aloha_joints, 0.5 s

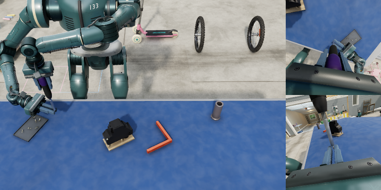R joints 8 49 -34 92 -41 48 -104, 421 -154 88, 28 95 -15, 96 -29 0, 9. L joints 102 -12 -98 67 -76 86 86, 425 -144 257, 1 1 -100, 14 -99 0, 35. Torso joints 411. Base. Camera 1233 290 1035, -69 -1 -72, 0 100 -1
[1.775, -0.212, -1.702, 1.174, -1.321, 1.492, 1.501, 0.32, 0.140, 0.849, -0.600, 1.600, -0.712, 0.841, -1.821, 0.08, 0.411, 0.000, 0.000, 0.000]

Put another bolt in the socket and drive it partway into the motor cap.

[1.811, -0.152, -1.674, 1.228, -1.302, 1.523, 1.463, 0.00, 0.127, 0.895, -0.576, 1.582, -0.703, 0.896, -1.843, 0.09, 0.411, 0.000, 0.000, 0.000]
